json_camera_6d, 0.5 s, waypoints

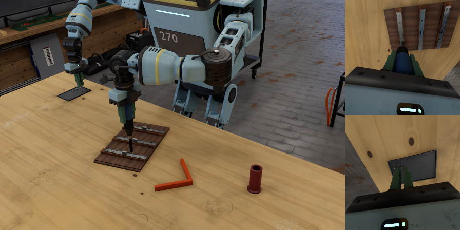R -474 -161 1883, 7 87 48, -63 41 -66, 8. L -160 9 1307, 2 87 50, 63 -40 67, 35. Base. Camera 836, -3 -87 -50
{"right": {"position": [-0.474, -0.161, 1.883], "rotation": [0.776, 0.257, -0.577, -0.628, 0.411, -0.661], "gripper": 0.008}, "left": {"position": [-0.160, 0.009, 1.307], "rotation": [-0.776, -0.296, 0.556, 0.630, -0.399, 0.666], "gripper": 0.035}, "base": [0.000, 0.000, 0.000]}

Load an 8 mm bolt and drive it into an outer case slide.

{"right": {"position": [-0.482, -0.153, 1.905], "rotation": [0.769, 0.301, -0.564, -0.639, 0.399, -0.658], "gripper": 0.008}, "left": {"position": [-0.160, 0.008, 1.306], "rotation": [-0.776, -0.296, 0.557, 0.630, -0.400, 0.665], "gripper": 0.000}, "base": [0.000, 0.000, 0.000]}
